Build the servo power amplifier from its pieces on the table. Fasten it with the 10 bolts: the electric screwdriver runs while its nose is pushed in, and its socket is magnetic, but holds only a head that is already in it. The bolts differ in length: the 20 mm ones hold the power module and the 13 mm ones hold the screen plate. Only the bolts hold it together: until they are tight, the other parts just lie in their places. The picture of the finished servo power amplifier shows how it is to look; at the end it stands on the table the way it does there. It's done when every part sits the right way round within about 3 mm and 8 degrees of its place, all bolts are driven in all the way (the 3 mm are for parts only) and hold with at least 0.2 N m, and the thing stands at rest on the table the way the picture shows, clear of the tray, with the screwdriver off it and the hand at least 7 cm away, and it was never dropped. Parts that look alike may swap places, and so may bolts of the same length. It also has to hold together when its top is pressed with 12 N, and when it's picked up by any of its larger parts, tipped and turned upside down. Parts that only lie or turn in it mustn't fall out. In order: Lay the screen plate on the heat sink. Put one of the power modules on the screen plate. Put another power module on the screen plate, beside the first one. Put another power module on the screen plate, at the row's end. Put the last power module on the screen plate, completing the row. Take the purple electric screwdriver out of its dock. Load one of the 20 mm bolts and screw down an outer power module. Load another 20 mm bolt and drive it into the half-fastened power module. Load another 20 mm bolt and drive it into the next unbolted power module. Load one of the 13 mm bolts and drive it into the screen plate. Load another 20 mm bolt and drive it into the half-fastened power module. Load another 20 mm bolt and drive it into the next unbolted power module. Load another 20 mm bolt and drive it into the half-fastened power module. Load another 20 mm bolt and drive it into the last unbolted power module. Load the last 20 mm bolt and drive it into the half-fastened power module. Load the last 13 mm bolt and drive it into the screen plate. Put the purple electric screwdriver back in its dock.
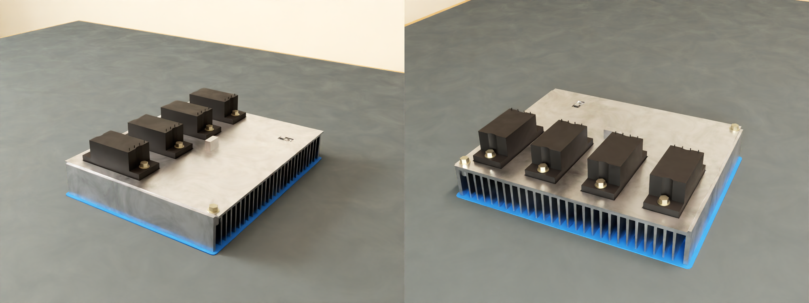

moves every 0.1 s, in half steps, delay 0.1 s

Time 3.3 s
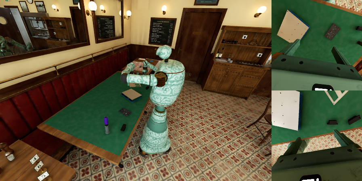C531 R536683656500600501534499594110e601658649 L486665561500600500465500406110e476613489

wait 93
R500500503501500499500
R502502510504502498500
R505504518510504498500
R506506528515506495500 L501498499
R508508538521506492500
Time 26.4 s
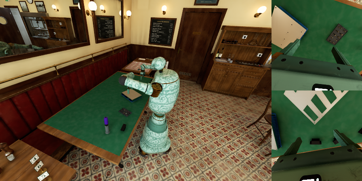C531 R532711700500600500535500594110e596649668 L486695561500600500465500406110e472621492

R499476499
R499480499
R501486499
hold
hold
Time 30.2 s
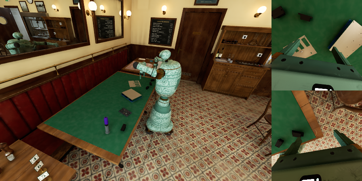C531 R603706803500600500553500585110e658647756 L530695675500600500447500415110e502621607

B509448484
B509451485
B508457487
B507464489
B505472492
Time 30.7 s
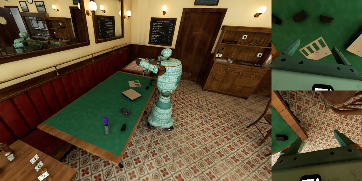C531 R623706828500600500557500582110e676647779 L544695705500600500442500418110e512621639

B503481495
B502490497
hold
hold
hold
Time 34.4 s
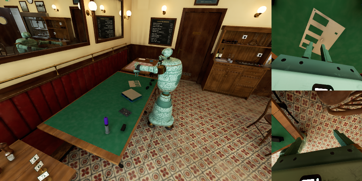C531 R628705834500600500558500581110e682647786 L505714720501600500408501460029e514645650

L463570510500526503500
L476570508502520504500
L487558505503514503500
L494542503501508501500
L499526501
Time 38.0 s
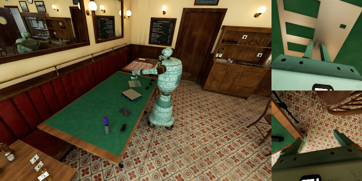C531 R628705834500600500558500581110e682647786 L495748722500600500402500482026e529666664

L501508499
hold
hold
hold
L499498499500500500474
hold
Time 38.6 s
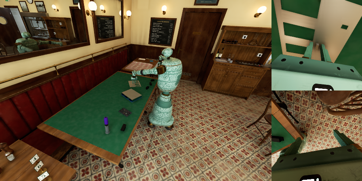C531 R628705834500600500558500581110e682647786 L495750722500600500402500482026e531667665

hold
hold
hold
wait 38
L501496499
L501490499
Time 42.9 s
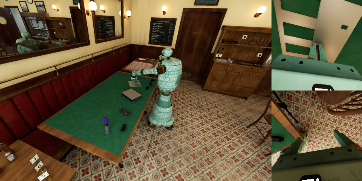C531 R628705834500600500558500581110e682647786 L495750722500600500402500482007e531667665

L500478497500502500500
L501466496500508500500
L501456487500516500500e458472460
L501446476500528500500
L500442462499538499500
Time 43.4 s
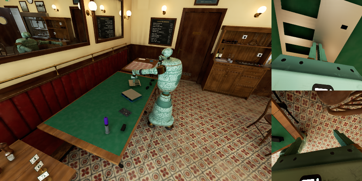C531 R628705834500600500558500581110e682647786 L495743721499600500401499488007e524663658

L497444451499548499500
L497450439500554497500
L498460429500558497500
L498466421499558499500e468478415
L498470418499558499500
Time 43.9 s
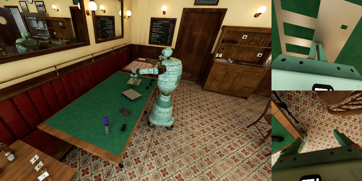C531 R628705834500600500558500581110e682647786 L495730707499600501406499533007e512656638

L499474419499556499500
L498478418500556500500
L498484415499558499500
L498486415499558499500
L496490414499558499500
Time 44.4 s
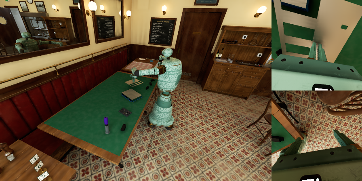C531 R628705834500600500558500581110e682647786 L494723684499600500437499578007e507653615

L496494411499556499500
L497496412500556500500
L498498415500556500500
L498498415499556499500
L499498414499556499500
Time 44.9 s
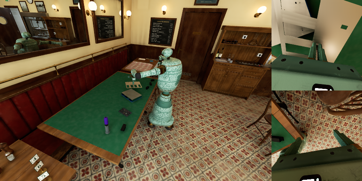C531 R628705834500600500558500581110e682647786 L493722661499600501487499599007e511652592

L500502412500556500500
L496506417500556500500
L495510418500558500500
L495512418500556500500
L496518419499552499500
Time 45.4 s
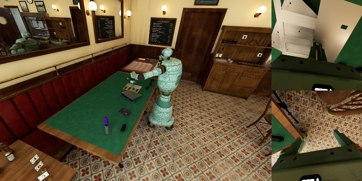C531 R628705834500600500558500581110e682647786 L492723638500600501541499591007e520649573

L497524431499546499500
L499530449499536501500
L501536470499524501500
L501536484500514500500
L501532496
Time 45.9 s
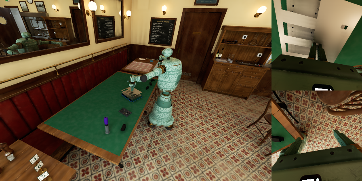C531 R628705834500600500558500581110e682647786 L491731622500600500572500569007e526647565

L501524499
L500516500
L500508500
hold
hold
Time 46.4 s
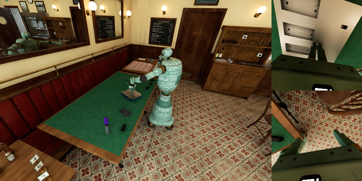C531 R628705834500600500558500581110e682647786 L491737621500600500574500568007e525649566

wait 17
L501500499
L501502499
L501504499
L501506499
L503506497
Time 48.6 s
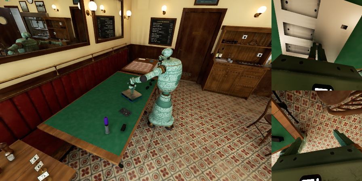C531 R628705834500600500558500581110e682647786 L491738621500600500574500568007e525649566

L501504499
L501502499
L500502500
L500502500
hold
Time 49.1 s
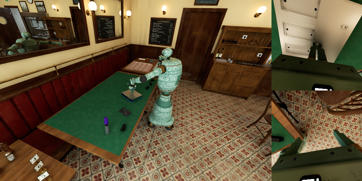C531 R628705834500600500558500581110e682647786 L491740621500600500574500568007e525650566

hold
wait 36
L500500500500500500517
hold
hold
L501500499
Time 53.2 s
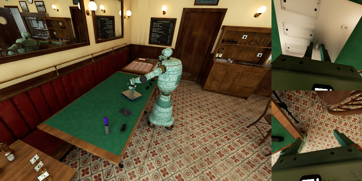C531 R628705834500600500558500581110e682647786 L491740621500600500574500568024e525650566

L501498499
L500492500
L500482500
L500470500
L500460500
L500454500
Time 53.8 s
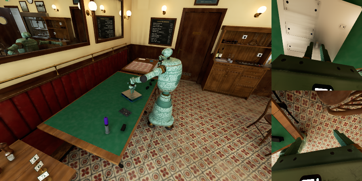C531 R628705834500600500558500581110e682647786 L491736621500600500574500568024e526649565

L501458499
L501466499
L500478500
L500490500
hold
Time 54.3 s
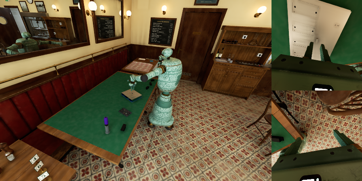C531 R628705834500600500558500581110e682647786 L491726621500600500574500568024e527645563

hold
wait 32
L503500503
L506498511
L511498527500498500506
L518496545500496500500e482504522
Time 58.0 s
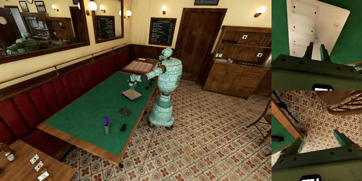C531 R628705834500600500558500581110e682647786 L492726622500600500574500568024e527646563

L529496560500496500508
L542492575500494500500
L555490582500494500509
L560490579500494500500
L563494573500494500509
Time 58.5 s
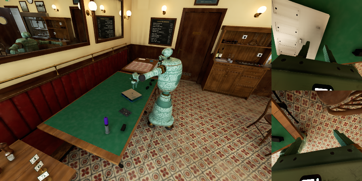C531 R628705834500600500558500581110e682647786 L501725639500600500570500571047e520649572

L563494570501494499500e472512553
L566494567501494499509
L571494564500494500500
L577494561500494500507
L578496557500494500500
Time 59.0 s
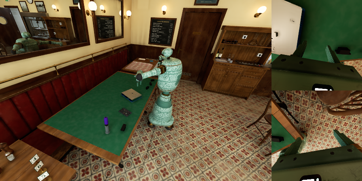C531 R628705834500600500558500581110e682647786 L520723659500600500566500575065e513653588

L581500554500492500500
L582502550501492499500
L585506541501494499500
L587510530500494500500
L590516519500494500500
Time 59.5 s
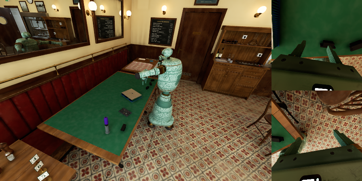C531 R628705834500600500558500581110e682647786 L542724673500600500561500579072e509659609

L588524506501494499500
L582530498501494499500
L568536490500494500500
L549538486
L531536488501498499500
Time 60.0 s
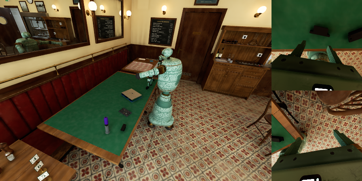C531 R628705834500600500558500581110e682647786 L564731674500600500556500583072e513668624

L517530491
L507518496
L503510500
hold
hold
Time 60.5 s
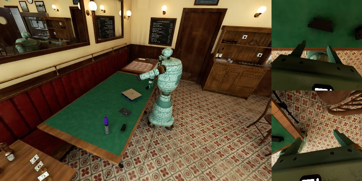C531 R628705834500600500558500581110e682647786 L569738673500600500555499583072e515673624

hold
hold
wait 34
L497500503497500497500
L493500504496500493500
L487500507493500487500
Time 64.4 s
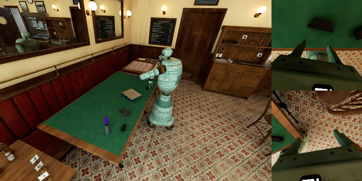C531 R628705834500600500558500581110e682647786 L568738673501600500555500583072e515673624

L481500512488500483500
L475500518485500478500
L472500521484498474500
L471498519482498472500
L474498519482500472500
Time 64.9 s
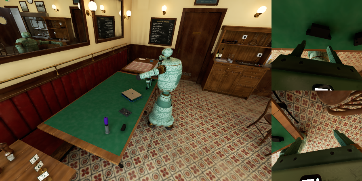C531 R628705834500600500558500581110e682647786 L563738677519597488555500584072e514671624

L478502518482500472500
L479506513482500472500
L482508510482500472500
L488508510482500472500
L489510509482500475500
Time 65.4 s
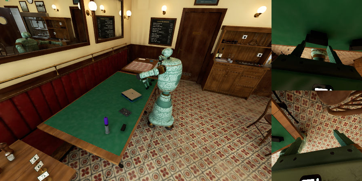C531 R628705834500600500558500581110e682647786 L557739681544585472555499584072e515671630

L489512506485500478500
L493516502490500485500
L499520499493500490500
L503520497497500494500
L506518497499500499500
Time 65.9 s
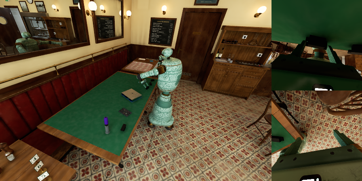C531 R628705834500600500558500581110e682647786 L554743682559571462555500584072e519674637

L503514497
L503510497500500500500
L501506499
hold
hold
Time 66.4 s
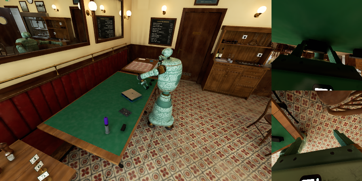C531 R628705834500600500558500581110e682647786 L555747682559570461555500584072e520677638

L500498500500500500460
L500498500500500500460
L500500500500500500460
L501500499500500500490
L501500499500500500490
L500500500501500501490
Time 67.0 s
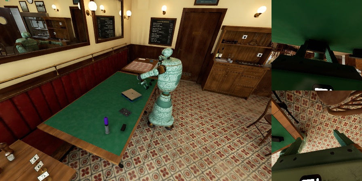C531 R628705834500600500558500581110e682647786 L555747682559570461555500584056e520677638

hold
hold
hold
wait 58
L501496499
L501492499
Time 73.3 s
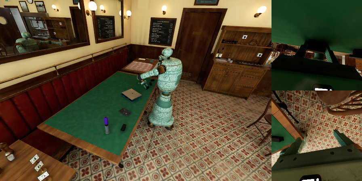C531 R628705834500600500558500581110e682647786 L555747682559571461555500584056e520677638

L500484500
L499472501
L493460504
L482448510
L471446519499500499500
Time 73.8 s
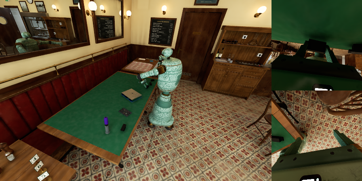C531 R628705834500600500558500581110e682647786 L555741683559571462555500584056e518673637

L457450531
L446462540
L439476547
L440486546
L445494538
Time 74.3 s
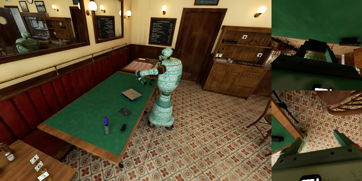C531 R628705834500600500558500581110e682647786 L542730692560570461555500584056e517665646

L454500531
L469504521
L483504512
hold
hold
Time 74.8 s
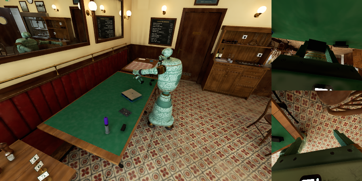C531 R628705834500600500558500581110e682647786 L531729699559570461555500584056e524664658

hold
hold
hold
B499502502
B496508508
B492515516
